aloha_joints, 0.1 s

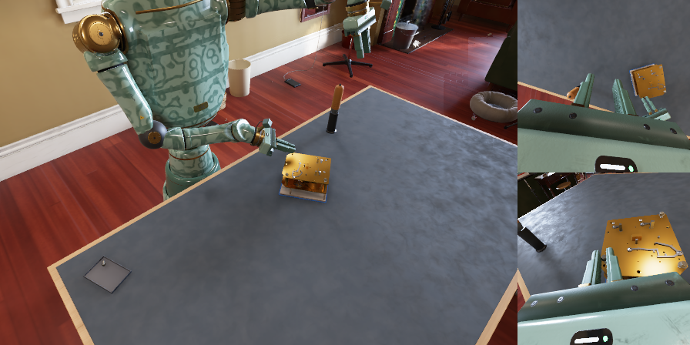R joints 26 -2 -72 76 -20 -31 -118, 412 200 122, 63 68 -38, 74 -68 0, 11. L joints 89 70 -66 101 118 -122 74, 485 438 442, 30 14 -94, 10 -99 -12, 33. Torso joints 417. Base. Camera 1026 -527 866, -54 50 -68, 68 74 0
[1.560, 1.220, -1.149, 1.770, 2.058, -2.127, 1.293, 0.30, 0.459, -0.030, -1.262, 1.326, -0.355, -0.542, -2.053, 0.10, 0.417, 0.000, 0.000, 0.000]

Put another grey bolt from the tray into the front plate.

[1.560, 1.220, -1.149, 1.770, 2.058, -2.127, 1.293, 0.30, 0.454, -0.032, -1.258, 1.320, -0.370, -0.533, -2.049, 0.00, 0.417, 0.000, 0.000, 0.000]
